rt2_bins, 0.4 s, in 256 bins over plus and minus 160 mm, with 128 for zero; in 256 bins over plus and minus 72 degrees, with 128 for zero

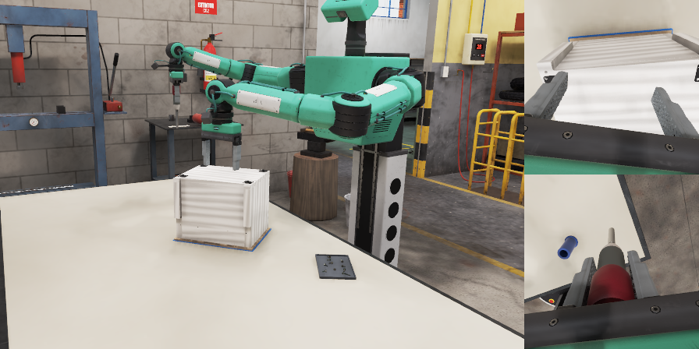R 397 -721 372, 0 0 -100, -35 -94 0, 36. L 644 43 255, 1 0 -100, 37 -93 1, 96. Base. Camera 1371 1210 559, -58 -78 -24, -80 60 2

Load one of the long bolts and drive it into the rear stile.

0 128 128 128 128 128 128 193 92 189 132 128 128 110 33 128 128 128
